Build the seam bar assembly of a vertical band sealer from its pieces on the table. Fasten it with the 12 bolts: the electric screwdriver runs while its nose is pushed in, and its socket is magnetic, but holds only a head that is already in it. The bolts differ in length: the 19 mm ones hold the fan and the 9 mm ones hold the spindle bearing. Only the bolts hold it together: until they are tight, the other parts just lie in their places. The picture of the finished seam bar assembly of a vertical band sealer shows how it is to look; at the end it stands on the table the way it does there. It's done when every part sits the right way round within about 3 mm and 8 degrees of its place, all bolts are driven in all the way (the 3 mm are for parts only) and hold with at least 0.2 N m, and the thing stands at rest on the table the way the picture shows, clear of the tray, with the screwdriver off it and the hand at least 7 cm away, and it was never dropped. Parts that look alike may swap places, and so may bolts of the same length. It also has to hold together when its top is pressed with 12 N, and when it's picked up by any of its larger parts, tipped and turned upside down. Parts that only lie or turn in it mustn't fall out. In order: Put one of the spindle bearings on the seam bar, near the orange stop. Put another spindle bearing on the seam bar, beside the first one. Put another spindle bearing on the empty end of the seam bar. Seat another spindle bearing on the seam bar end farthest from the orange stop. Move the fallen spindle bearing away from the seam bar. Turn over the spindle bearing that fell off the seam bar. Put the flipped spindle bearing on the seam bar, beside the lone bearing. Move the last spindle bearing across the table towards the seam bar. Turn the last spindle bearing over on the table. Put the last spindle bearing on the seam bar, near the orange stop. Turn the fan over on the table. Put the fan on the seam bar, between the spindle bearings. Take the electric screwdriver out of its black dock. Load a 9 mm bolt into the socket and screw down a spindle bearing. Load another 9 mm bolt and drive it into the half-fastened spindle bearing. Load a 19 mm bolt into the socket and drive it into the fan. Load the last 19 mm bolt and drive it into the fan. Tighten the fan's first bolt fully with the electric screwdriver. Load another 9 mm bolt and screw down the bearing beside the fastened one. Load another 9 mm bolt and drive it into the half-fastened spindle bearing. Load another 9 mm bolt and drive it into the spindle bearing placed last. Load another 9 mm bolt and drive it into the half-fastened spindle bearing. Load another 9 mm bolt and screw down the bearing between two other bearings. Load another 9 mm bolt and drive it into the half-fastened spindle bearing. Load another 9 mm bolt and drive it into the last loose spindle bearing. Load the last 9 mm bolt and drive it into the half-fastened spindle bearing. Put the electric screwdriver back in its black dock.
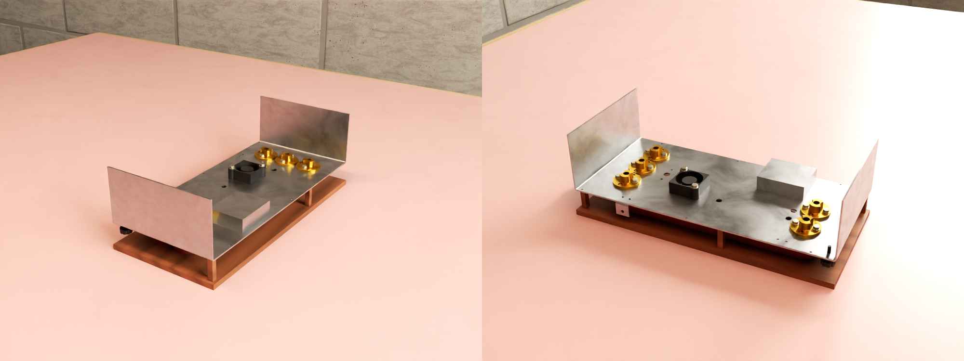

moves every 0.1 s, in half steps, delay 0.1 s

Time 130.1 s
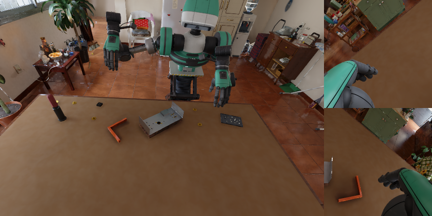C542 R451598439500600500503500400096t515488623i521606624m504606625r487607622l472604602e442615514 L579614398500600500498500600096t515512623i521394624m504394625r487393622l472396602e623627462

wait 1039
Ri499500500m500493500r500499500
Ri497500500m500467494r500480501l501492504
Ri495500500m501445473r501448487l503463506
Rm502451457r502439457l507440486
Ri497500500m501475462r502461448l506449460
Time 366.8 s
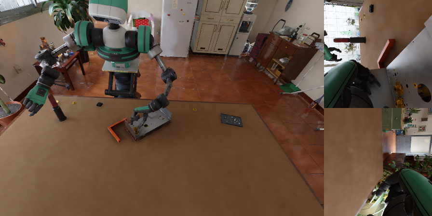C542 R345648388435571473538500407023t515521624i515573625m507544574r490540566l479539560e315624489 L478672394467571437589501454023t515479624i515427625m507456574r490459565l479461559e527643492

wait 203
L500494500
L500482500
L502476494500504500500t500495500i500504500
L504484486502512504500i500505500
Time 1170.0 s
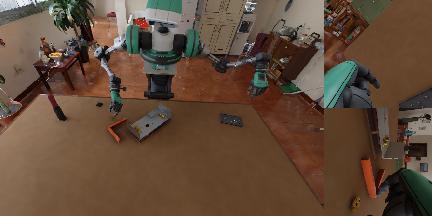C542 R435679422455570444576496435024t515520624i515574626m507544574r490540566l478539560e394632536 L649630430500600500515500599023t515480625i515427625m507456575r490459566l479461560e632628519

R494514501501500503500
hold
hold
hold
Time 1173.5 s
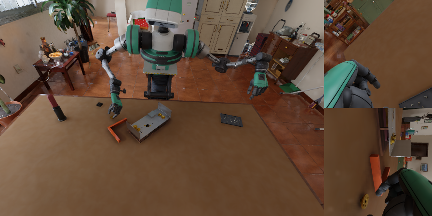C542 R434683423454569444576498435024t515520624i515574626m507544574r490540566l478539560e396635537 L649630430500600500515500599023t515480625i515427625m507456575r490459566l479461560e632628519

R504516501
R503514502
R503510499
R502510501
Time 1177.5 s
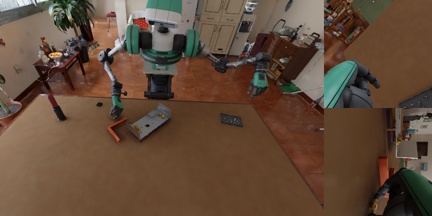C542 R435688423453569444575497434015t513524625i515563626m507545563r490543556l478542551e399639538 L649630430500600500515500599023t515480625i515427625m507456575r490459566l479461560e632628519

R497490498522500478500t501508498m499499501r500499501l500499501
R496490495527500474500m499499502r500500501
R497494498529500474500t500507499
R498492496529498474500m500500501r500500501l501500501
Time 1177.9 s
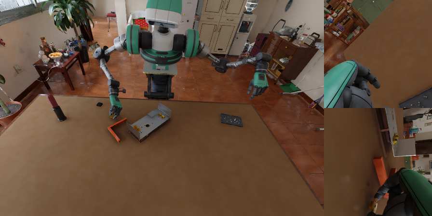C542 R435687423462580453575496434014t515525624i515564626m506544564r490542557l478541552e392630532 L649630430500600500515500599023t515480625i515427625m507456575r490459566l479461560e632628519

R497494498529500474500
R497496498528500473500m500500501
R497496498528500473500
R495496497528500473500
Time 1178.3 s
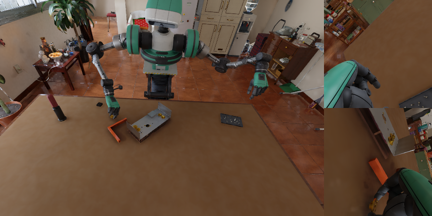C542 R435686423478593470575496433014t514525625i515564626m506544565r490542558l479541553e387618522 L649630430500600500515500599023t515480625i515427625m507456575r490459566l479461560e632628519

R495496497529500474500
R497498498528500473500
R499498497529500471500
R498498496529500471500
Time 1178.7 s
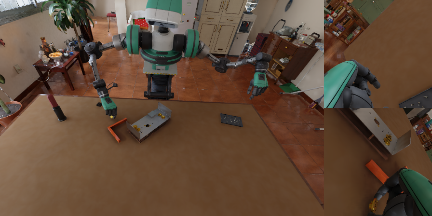C542 R434686423493599487574497433014t514525625i515564626m506544566r490542558l479541553e387618518 L649630430500600500515500599023t515480625i515427625m507456575r490459566l479461560e632628519

R498496496529500474500
R497498498528500476500
R498498496527500474500
R498500496528500473500
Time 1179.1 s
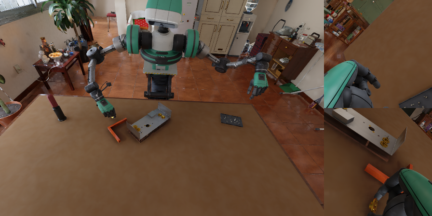C542 R435686423514599509573496432014t514525625i515564626m506544566r490542558l479541553e390625514 L649630430500600500515500599023t515480625i515427625m507456575r490459566l479461560e632628519

R497500498529500474500t500507498
R497500498529500474500
R498500496528500476500
R499504497528500476500
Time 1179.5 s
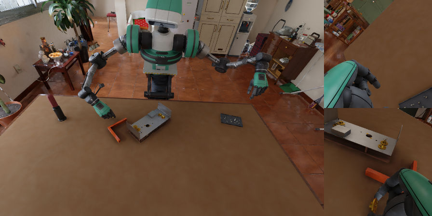C542 R435685423532591528573496431014t514525624i515564626m506544566r490542558l479541553e395632507 L649630430500600500515500599023t515480625i515427625m507456575r490459566l479461560e632628519

R498504496528500476500
R498504496529500474500
R498504496524500478500
R497504498514500486500
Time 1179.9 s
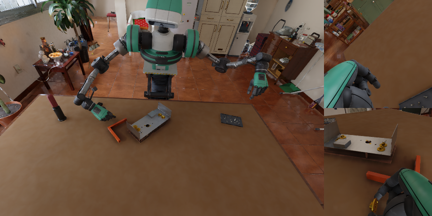C542 R435685423547576545572497431014t513525624i515564626m506544566r490542558l479541553e402636498 L649630430500600500515500599023t515480625i515427625m507456575r490459566l479461560e632628519

R495504497
R494504494
R494504494
R493504493
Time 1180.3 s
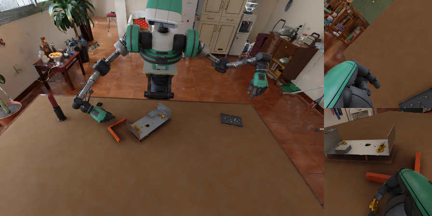C542 R434686422551570550572496430014t513525624i515564626m506544566r490542558l479541553e405637493 L649630430500600500515500599023t515480625i515427625m507456575r490459566l479461560e632628519

R493504493
R494504494
R496504495
R494502494
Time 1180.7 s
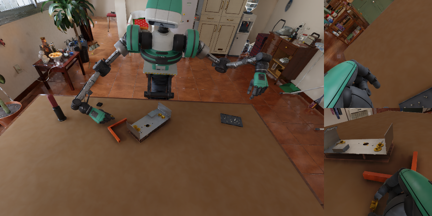C542 R433687421551570550572497430014t513525624i515564626m506544566r490542558l479541553e406636491 L649630430500600500515500599023t515480625i515427625m507456575r490459566l479461560e632628519

R494502494t500504500i501495499
Rt500501500i500499500
R498500499t500499500i500501500
Rt499498500i499501500
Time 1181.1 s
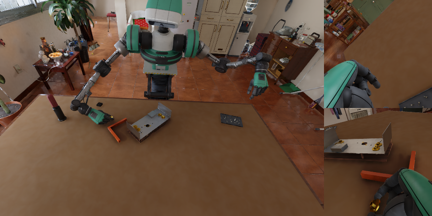C542 R432687420551570550572497430014t514525624i515564626m506544566r490542558l479541553e407636490 L649630430500600500515500599023t515480625i515427625m507456575r490459566l479461560e632628519

Rt500498500i500502500
Rt499497500i500502500
Rt500493500i500508500m500500502r500500502l500500502
Rt500492500i500507499m500498504r500499504l500499504
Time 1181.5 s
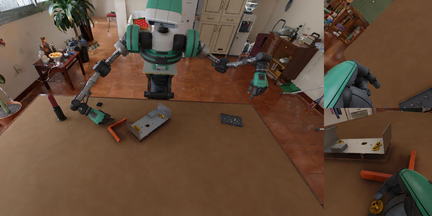C542 R432687420551570550572497430017t514523624i515567626m506544566r490542558l479541553e407636489 L649630430500600500515500599023t515480625i515427625m507456575r490459566l479461560e632628519

Rt501492500m500498504r500499504
Ri500501500m500500505r500499504l500498503
R500496500498500503500t501499500m500501504r500499503l500499503
R502482501486500514500t500503500m500501503r500500502l500500502
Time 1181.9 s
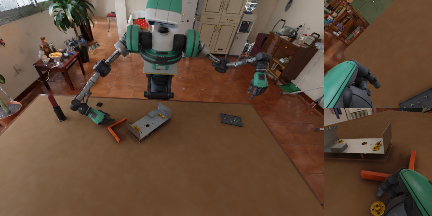C542 R432687420551570550572497430028t515515624i515574625m506542570r490541562l478540557e407636489 L649630430500600500515500599023t515480625i515427625m507456575r490459566l479461560e632628519

R503470502475500524500t500506500i500495499r500500502
R504466505470500528500t500510500i500493499
R504472505469500525500t500512500i500494500
R504482505468496522500t500511500i500496500
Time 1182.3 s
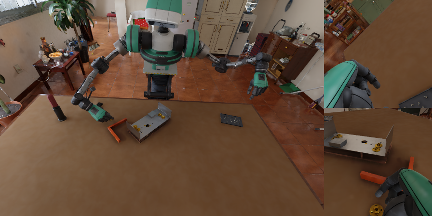C542 R432683420541583539572497431021t515521624i515570625m506543574r490541566l478539559e400634498 L649630430500600500515500599023t515480625i515427625m507456575r490459566l479461560e632628519

R504490505467492521500t500503500i500496500
R502494504465492520500t500503500i500495500
R504496505465492520500t500502499i500496499r500500499e473472540
R503496507467492521500t500505499i500495499m500500497r500500497l501500498
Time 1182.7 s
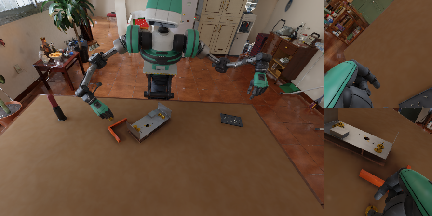C542 R432681420526595519576493435010t515529624i515565625m506543574r490541566l478539559e394630507 L649630430500600500515500599023t515480625i515427625m507456575r490459566l479461560e632628519

R503496507467490521500t500505499i500495499
R503496507465490520500m500500497r500500497l501500497
R503498507465490520500i500498499m500500497r500500497
R504500505466492523500t500497501i500503501m500500502r500500502l500500502
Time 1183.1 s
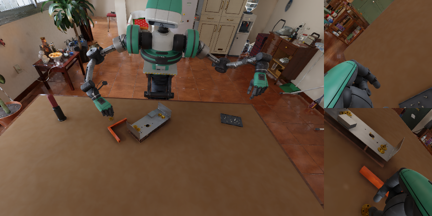C542 R432681420511599497581489442001t515535623i516559624m506543570r490541563l479539557e390624514 L649630430500600500515500599023t515480625i515427625m507456575r490459566l479461560e632628519

R504500505466492523500m500500505r500500504l500499503
R502500504467492521500t500497501l500500502
R501500506467490521500l500500501
R501502506465490520500l500500501
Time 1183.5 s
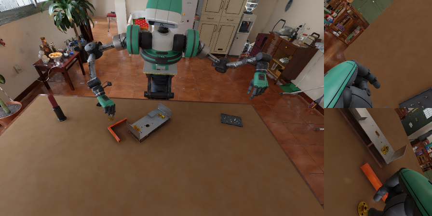C542 R432681420496596473586489450005t515532624i516562625m507543574r490540565l479539559e386616520 L649630430500600500515500599023t515480625i515427625m507456575r490459566l479461560e632628519

R503502507465490520500
R503502507467492521500
R503502507467492521500
R503504507465492520500
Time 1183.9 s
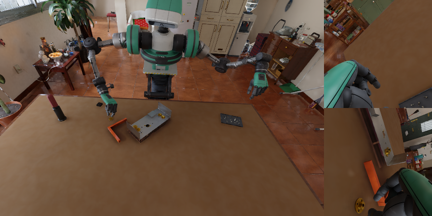C542 R432681420486586451590491458006t515531624i516562625m506543574r490541566l479539560e384610524 L649630430500600500515500599023t515480625i515427625m507456575r490459566l479461560e632628519

R501506506464490522500
R501506506466490523500
R501504506470492521500
R501502503
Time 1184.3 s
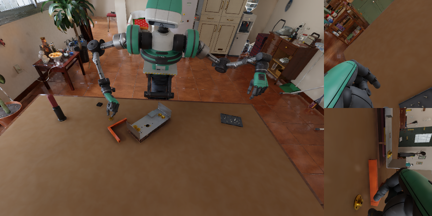C542 R432681421478568430594495466006t515531624i516562625m506543574r490541566l479539560e387619533 L649630430500600500515500599023t515480625i515427625m507456575r490459566l479461560e632628519

hold
R500500500499500502500
hold
R500500500
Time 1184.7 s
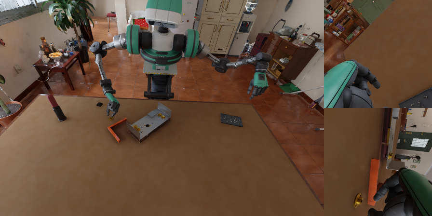C542 R432681421476562425595498468006t515531624i516562625m506543574r490541566l479539560e389623536 L649630430500600500515500599023t515480625i515427625m507456575r490459566l479461560e632628519

hold
hold
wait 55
R500504500499502497500
R500514500499504497500
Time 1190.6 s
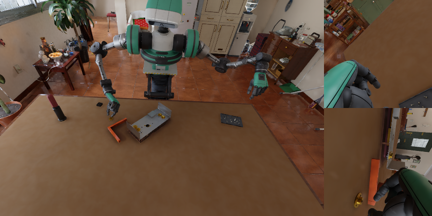C542 R432681421476561425595498468006t515531624i516562625m506543574r490541566l479539560e389623536 L649630430500600500515500599023t515480625i515427625m507456575r490459566l479461560e632628519

R501520503499504497500
R502518501498502499500
R500514500
R500510500
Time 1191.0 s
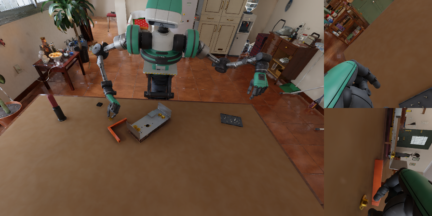C542 R432684421475561425594496466006t515531624i516562625m506543574r490541566l479539560e391626538 L649630430500600500515500599023t515480625i515427625m507456575r490459566l479461560e632628519

R499508502
R500506500
R500504500
hold
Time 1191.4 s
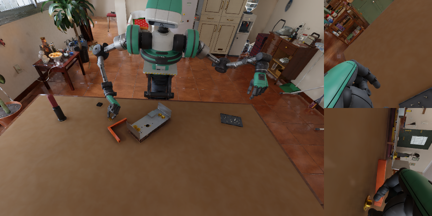C542 R432686421475561425594496466006t515531624i516562625m506543574r490541566l479539560e392627537 L649630430500600500515500599023t515480625i515427625m507456575r490459566l479461560e632628519

hold
hold
hold
hold
hold
R500500500
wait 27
R502504501
R502506501
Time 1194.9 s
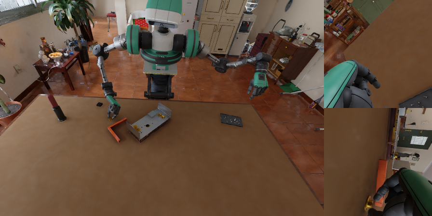C542 R432686421475561425594496466006t515531624i516562625m506543574r490541566l479539560e392627537 L649630430500600500515500599023t515480625i515427625m507456575r490459566l479461560e632628519

R499506502
R498502499
R498504499
R500504500
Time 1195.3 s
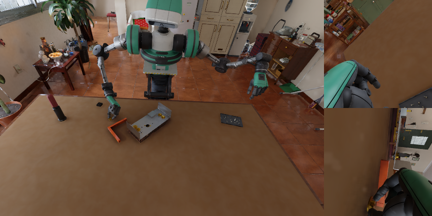C542 R432688421475561425594496466006t515531624i516562625m506543574r490541566l479539560e392628537 L649630430500600500515500599023t515480625i515427625m507456575r490459566l479461560e632628519

hold
R501502503
Ri499501500
hold
hold
